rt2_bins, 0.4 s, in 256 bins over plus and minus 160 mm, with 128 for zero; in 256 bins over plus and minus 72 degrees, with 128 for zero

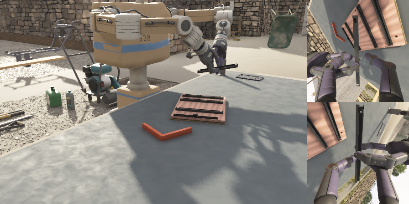R 477 -5 936, 16 76 -63, -19 65 73, 7, tips 0 -11 145, 0 12 146. L 459 7 929, 19 -69 -69, 17 72 -67, 35, tips 0 25 146, 0 -26 147. Base. Camera 989 -1157 1196, -57 75 -33, 80 60 0

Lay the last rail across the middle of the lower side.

0 128 128 128 128 128 128 255 128 128 128 128 128 128 124 142 142 128 128 128 176 128 130 128 128 126 128 128 128 128
